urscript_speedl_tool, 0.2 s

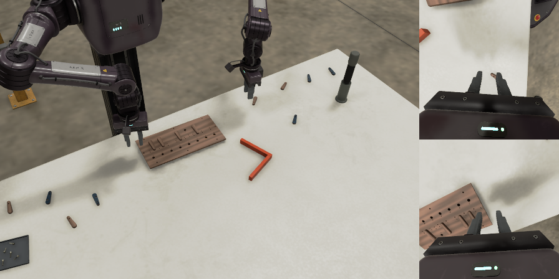R -260 1070 972, 0 100 0, -99 0 -14, 32. L 151 1065 1227, 0 100 0, -27 0 96, 32. Base. Camera 1148, 0 74 68, 100 0 0

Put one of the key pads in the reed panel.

speedl(in_tool([0.104, 0.215, -0.022, 0.00, -0.01, 0.60]), a=5) # right
rq_move(181) # right
speedl(in_tool([-0.068, 0.042, 0.031, -0.01, 0.02, -1.56]), a=5) # left
rq_move(182) # left
set_base([0.000, 0.000, 0.00])
